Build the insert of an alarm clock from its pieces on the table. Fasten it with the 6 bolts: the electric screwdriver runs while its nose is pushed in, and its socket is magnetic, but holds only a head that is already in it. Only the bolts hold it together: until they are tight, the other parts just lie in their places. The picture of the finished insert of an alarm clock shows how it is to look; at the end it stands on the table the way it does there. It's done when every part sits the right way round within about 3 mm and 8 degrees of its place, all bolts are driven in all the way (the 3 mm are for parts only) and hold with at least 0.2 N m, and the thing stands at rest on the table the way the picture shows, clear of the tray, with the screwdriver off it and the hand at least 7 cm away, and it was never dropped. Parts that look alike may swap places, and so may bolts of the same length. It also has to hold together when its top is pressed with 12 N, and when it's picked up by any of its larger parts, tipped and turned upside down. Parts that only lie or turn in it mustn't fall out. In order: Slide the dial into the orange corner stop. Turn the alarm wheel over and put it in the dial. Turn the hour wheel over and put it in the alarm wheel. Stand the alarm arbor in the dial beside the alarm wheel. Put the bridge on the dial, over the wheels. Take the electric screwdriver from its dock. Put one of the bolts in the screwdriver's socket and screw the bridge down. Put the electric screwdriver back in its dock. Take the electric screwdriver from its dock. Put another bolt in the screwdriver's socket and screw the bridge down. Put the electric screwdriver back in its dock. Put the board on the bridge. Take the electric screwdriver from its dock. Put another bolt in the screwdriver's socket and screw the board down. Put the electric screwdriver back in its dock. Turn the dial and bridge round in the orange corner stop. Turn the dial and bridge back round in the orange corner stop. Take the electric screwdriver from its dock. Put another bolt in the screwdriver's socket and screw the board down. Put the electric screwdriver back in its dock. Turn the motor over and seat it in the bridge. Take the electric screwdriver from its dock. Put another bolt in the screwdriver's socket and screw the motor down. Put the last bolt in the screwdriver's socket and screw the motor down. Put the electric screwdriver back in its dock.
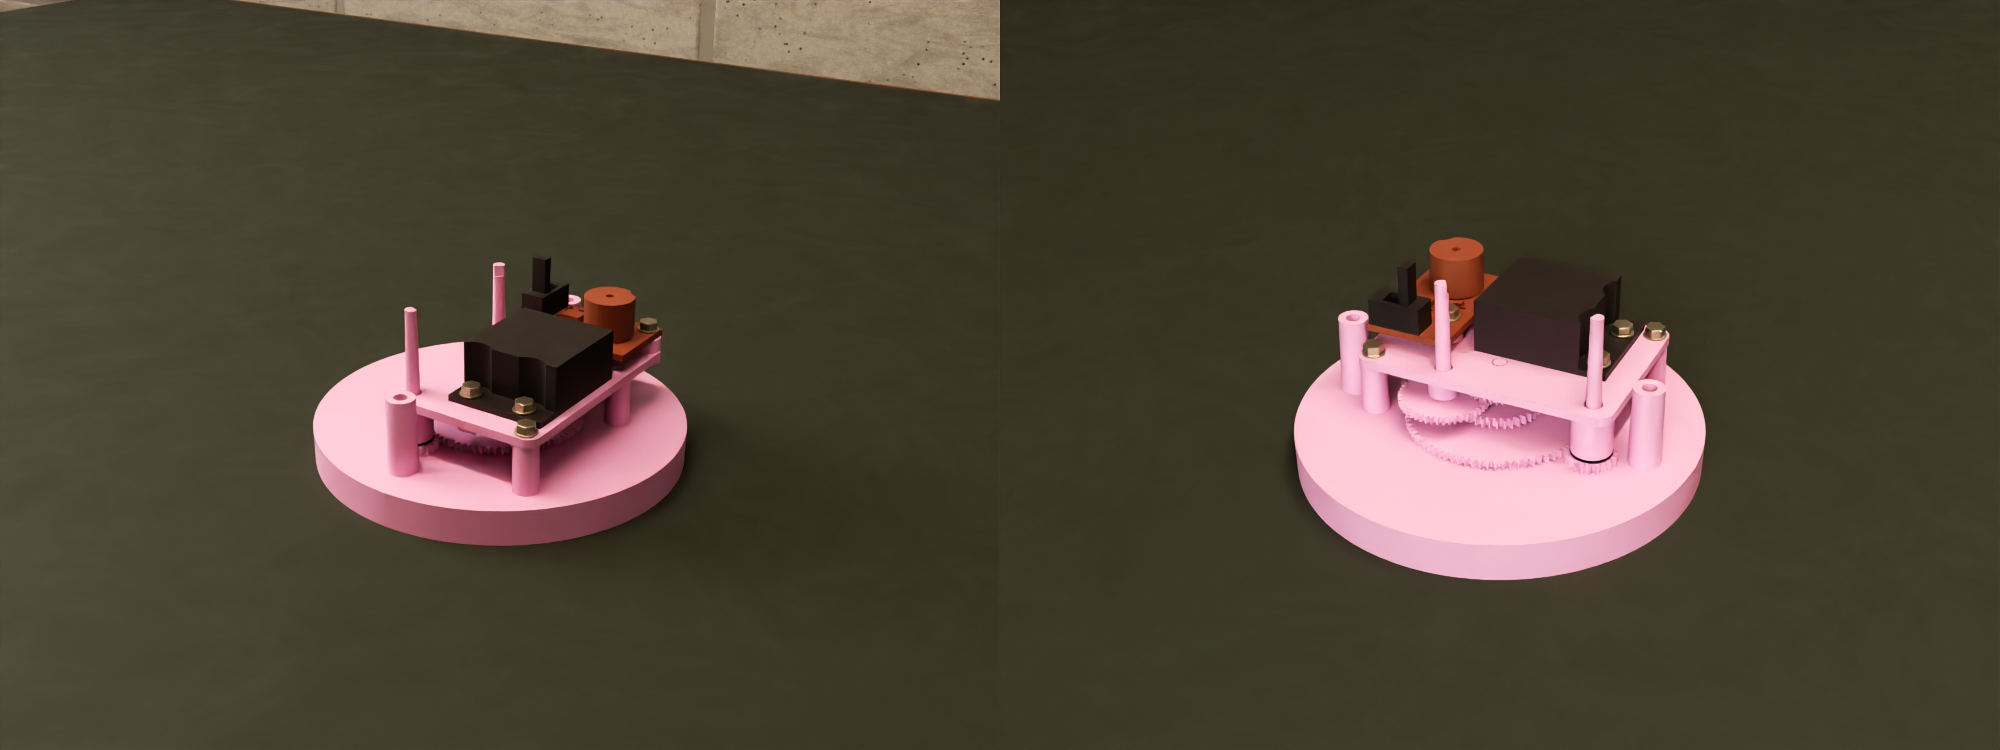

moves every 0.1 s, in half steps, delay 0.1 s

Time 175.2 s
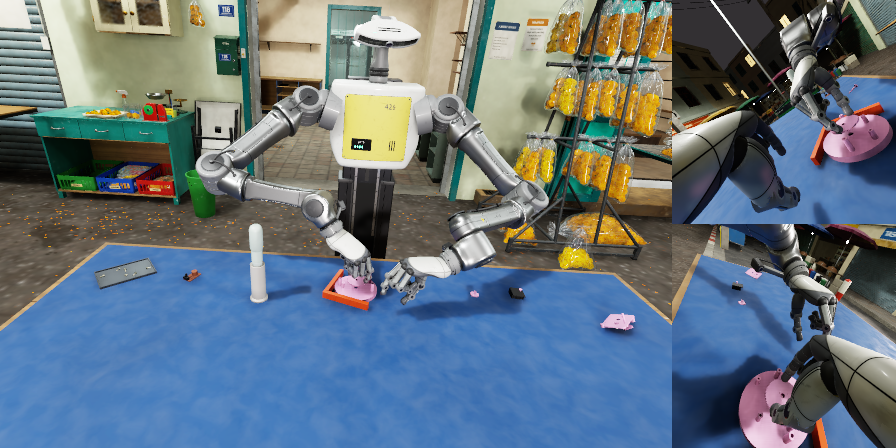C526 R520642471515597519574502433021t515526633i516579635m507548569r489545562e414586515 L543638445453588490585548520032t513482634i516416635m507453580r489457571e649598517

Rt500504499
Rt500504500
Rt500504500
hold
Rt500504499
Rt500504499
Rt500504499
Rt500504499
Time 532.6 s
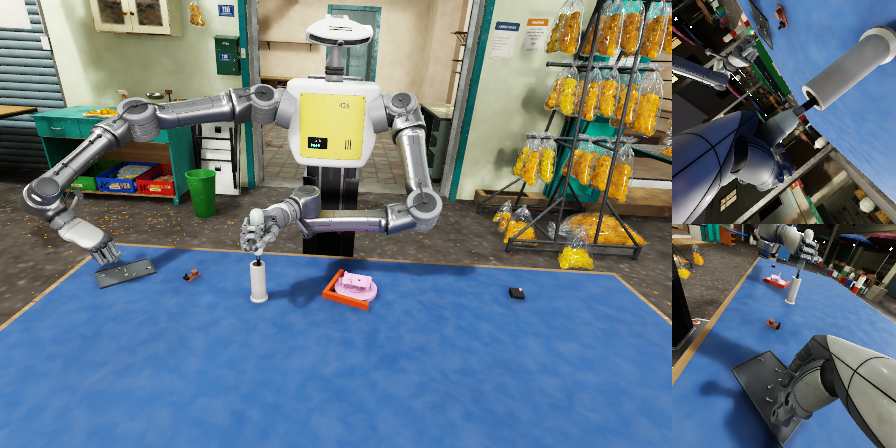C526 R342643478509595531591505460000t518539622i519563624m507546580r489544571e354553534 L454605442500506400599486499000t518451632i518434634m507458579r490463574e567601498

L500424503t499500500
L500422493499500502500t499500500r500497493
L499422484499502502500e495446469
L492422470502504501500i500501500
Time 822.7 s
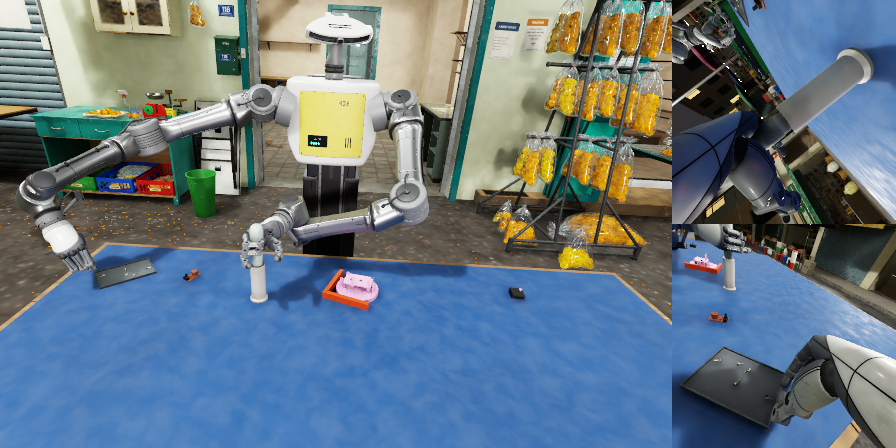C526 R334644470522595523561505421000t518540622i519562624m507547580r489543571e352568544 L458617443525507404596486524035t512487634i517419636m506454583r489459579e556594494

Lt501497500i500505500
Lt501496500i500506500
Lt501496500i500506500
Lt501495500i500506500
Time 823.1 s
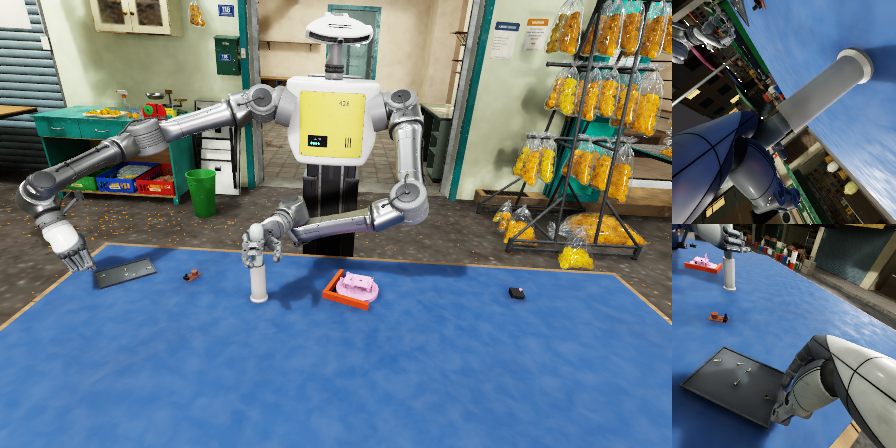C526 R334644470522595523561505421000t518540622i519562624m507547580r489543571e352568544 L458617443525507404596486524028t513484634i516425636m506454583r489459579e556594494

Lt501495500i500506500
Lt501495500i500501499
Lt501496500
Lt501496500i500498500
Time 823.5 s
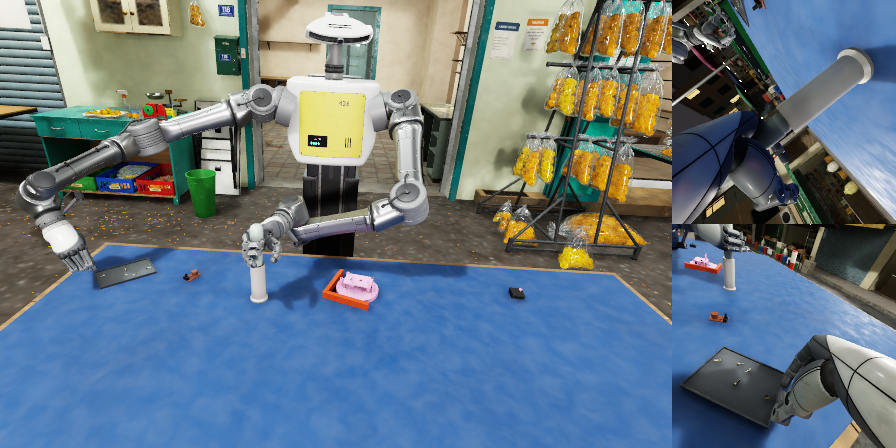C526 R334644470522595523561505421000t518540622i519562624m507547580r489543571e352568544 L458617443526507404596487525019t514478634i517431636m506454583r489459579e556594494

Lt501496500
Lt501496500i500498500
Lt501496500
Lt501496500
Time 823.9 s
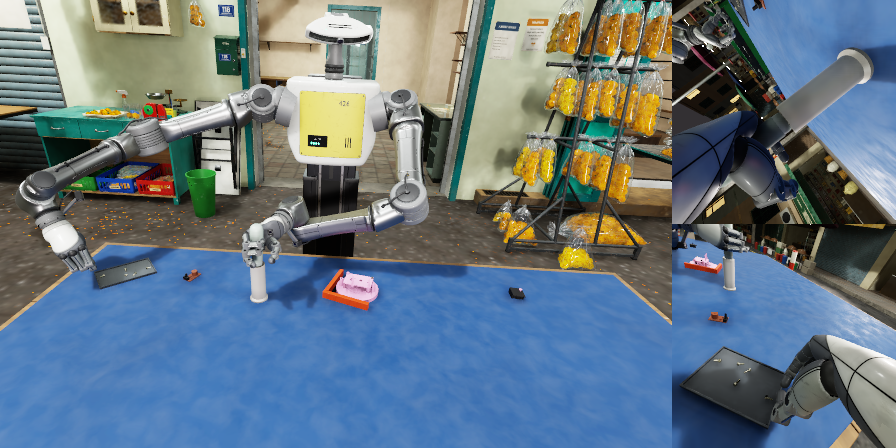C526 R334644470522595523561505421000t518540622i519562624m507547580r489543571e352568544 L458617443526507404596487524016t515473634i517429635m506454583r489459579e556594494

Lt500496500i499499500
Lt500497500i499498500
Lt500497500
Lt501497500
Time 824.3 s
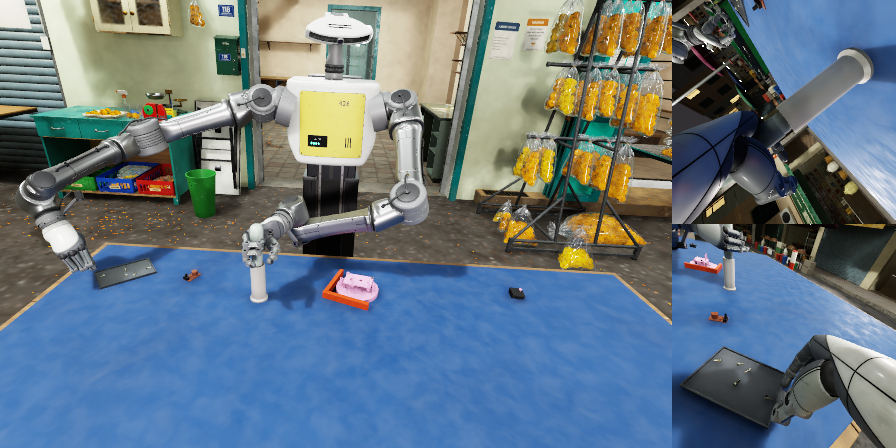C526 R334644470522595523561505421000t518540622i519562624m507547580r489543571e352568544 L458617443526507404596486524011t516468634i516427635m506454583r489459579e556594494

hold
Lt501497500i500499500
hold
Lt500497500
Li500499500
Lt501498500
Lt500498500
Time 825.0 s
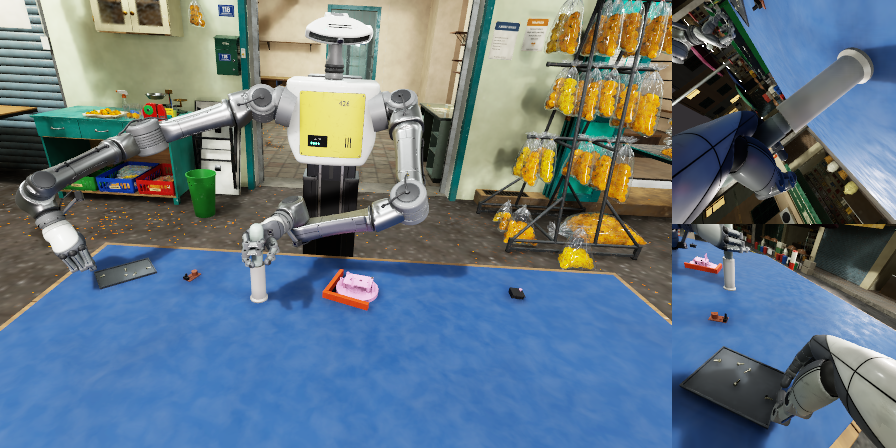C526 R334644470522595523561505421000t518540622i519562624m507547580r489543571e352568544 L458617443526507404596486524006t516462634i517426635m506454583r489459579e556594494

Lt500498500i499499500
Lt500498500
Lt500498500
Lt500498500i500499500
hold
Lt500498500
Li500499500
Lt500498500
Lt500498500
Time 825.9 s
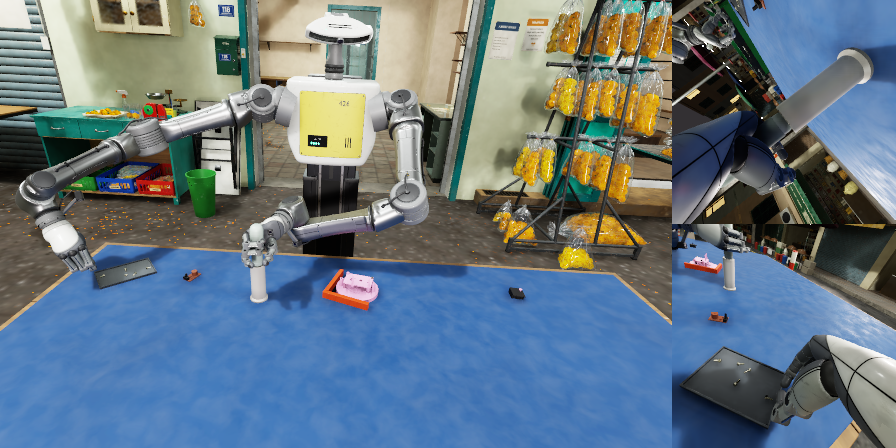C526 R334644470522595523561505421000t518540622i519562624m507547580r489543571e352568544 L458617443526507404596486524002t517457634i517424635m506454583r489459579e556594494

hold
Lt500498500i499499500
hold
Lt500498500i500499500
Lt500499499i501504499
Lt500496498i501507499m500500496
Lt500496498
Lt500497499
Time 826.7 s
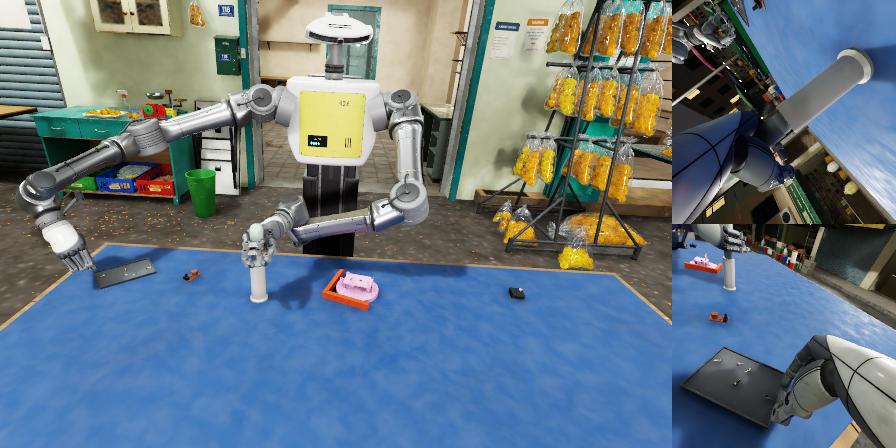C526 R334644470522595523561505421000t518540622i519562624m507547580r489543571e352568544 L458617443526507404596486524000t518453633i517427634m506454583r489459579e556594494

Lt500499500m500500496
Lt499499500i500501500
Lt499499500i500501500
Li500502500
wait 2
Lt500499500i500501500
Lt500499500i500501500
hold
Lt500499500i500502500
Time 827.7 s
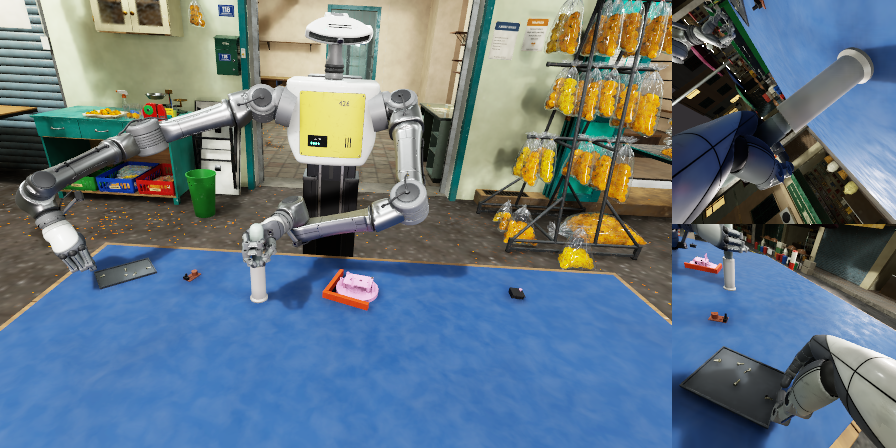C526 R334644470522595523561505421000t518540622i519562624m507547580r489543571e352568544 L458617443526507404596487525000t519449632i518432634m506454583r489459578e556594494

hold
Lt500499500
Lt500498500
Lt500498500i500501500
Lt500498500i500502500
Li500503499
Lt500498499
Lt500498499
Lt500498499
Lt500498500
Lt500498500
Lt500498500
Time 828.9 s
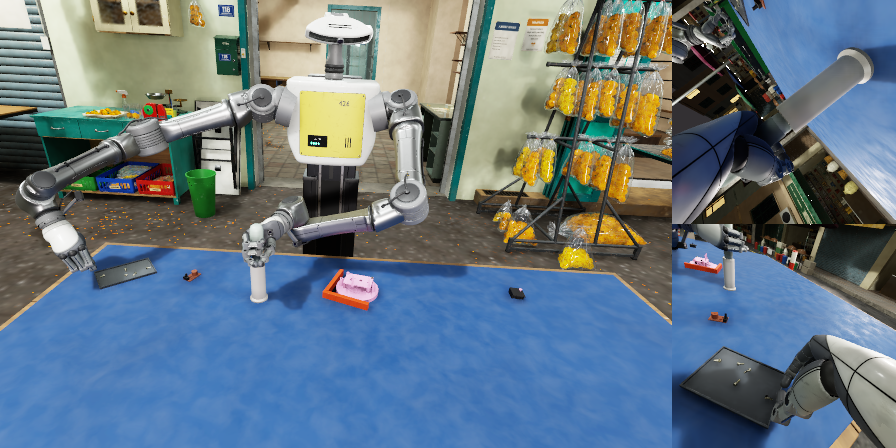C526 R334644470522595523561505421000t518540622i519562624m507547580r489543571e352568544 L458617443526507404596487525000t519447633i517434634m506454583r489459578e556594494

Lt500498499
Lt500498499
Lt500498499
Lt500498499
Lt500498499
Lt500499500
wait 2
Lt500498499
Lt500498499
Lt500498499
Lt500498499
Lt500498499
Lt500498499
Lt500498500
Lt500498500
Lt500498499
Lt500498499
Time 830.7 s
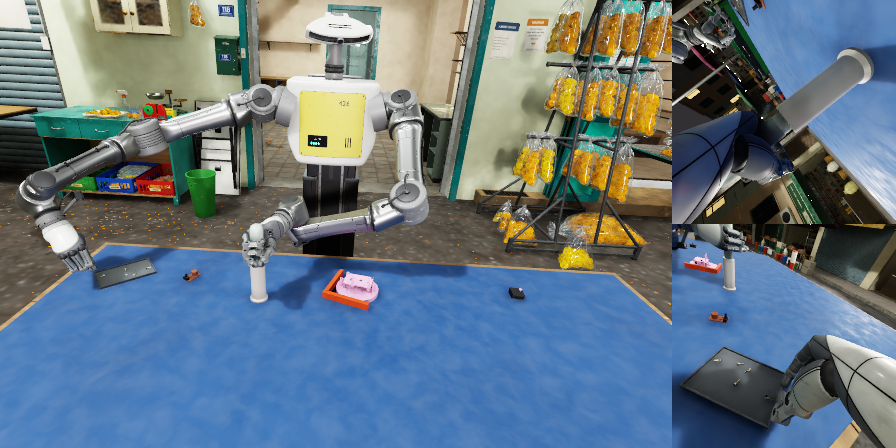C526 R334644470522595523561505421000t518540622i519562624m507547580r489543571e352568544 L458617443526507404596487525000t519447633i517433634m506454583r489459578e556594494

Lt500498499
Lt500498499
Lt500498499
Lt500498499
Lt500498500
Lt500498500
Lt500498499
Lt500498499
Lt500498499
Lt500498499
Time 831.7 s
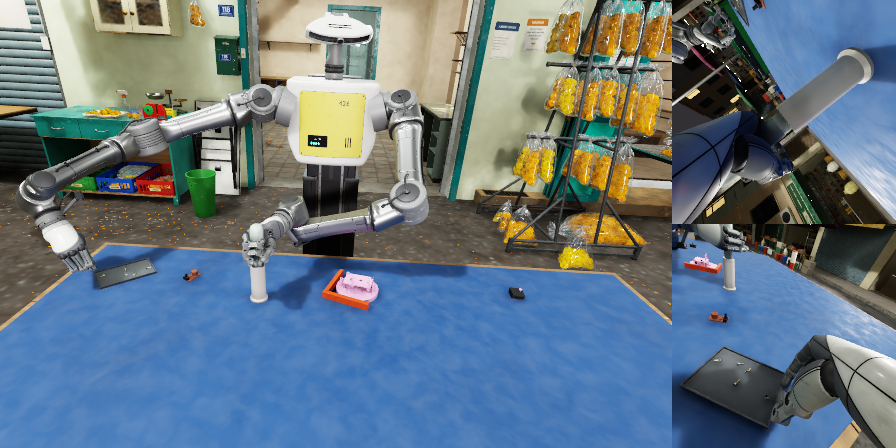C526 R334644470522595523561505421000t518540622i519562624m507547580r489543571e352568544 L458617443526507404596487525000t519447633i517433634m506454583r489459578e556594494

Lt500498499
Lt500498499
Lt500498500
Lt500498500
Lt500498499
Lt500498499
Lt500498499
Lt500498499
Lt500498499
Lt500498499
Lt500498500
Lt500498500
Lt500498499
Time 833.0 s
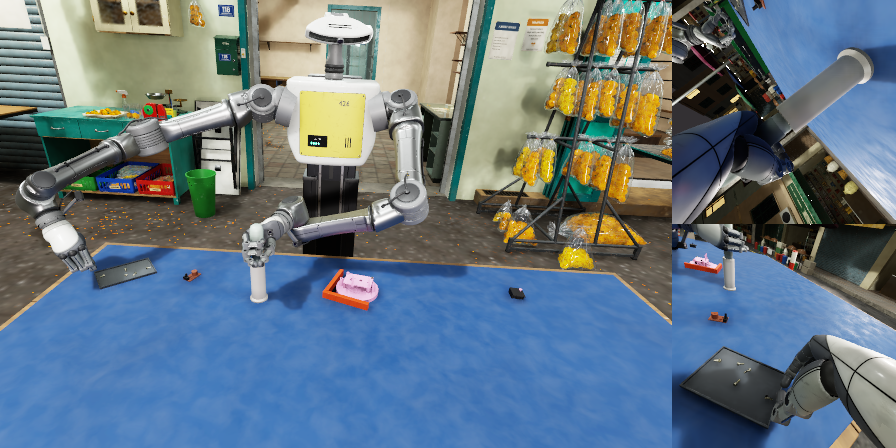C526 R334644470522595523561505421000t518540622i519562624m507547580r489543571e352568544 L458617443526507404596487525000t519447633i517433634m506454583r489459578e556594494

Lt500498499
Lt500498499
Lt500498499
Lt500498499
Lt500498499
Lt500498499
Lt500498500
Lt500498500
Lt500498499
Lt500498499
